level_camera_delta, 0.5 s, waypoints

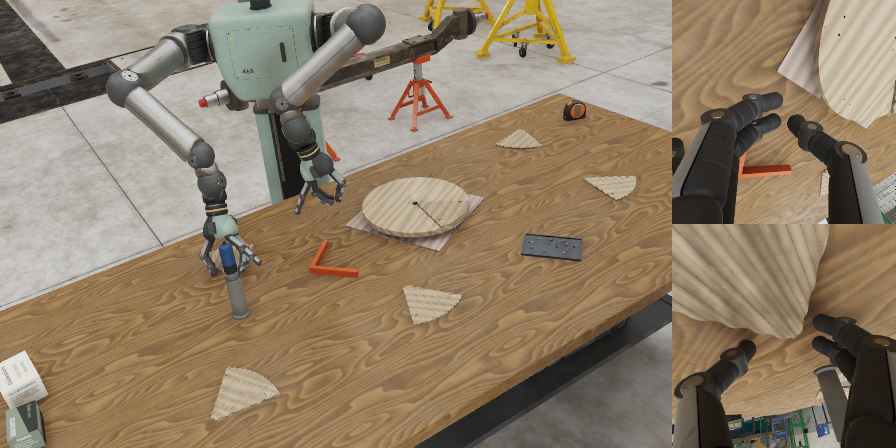R -408 1018 1432, 5 88 -46, 98 -13 -13, 55, tips 0 -37 145, 23 36 146, 0 36 147, -23 102 129. L -109 926 1593, 31 95 -2, 95 -31 -6, 5, tips 0 13 145, 23 -10 146, 0 -11 147, -23 -103 129. Base. Camera 1801, -6 53 84, 99 11 0

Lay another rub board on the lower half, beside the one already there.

R531495595511460504501t500500500i500500501m500500500 L497500497500502500501t500500500i500500500m500500500r500501500 B500500500
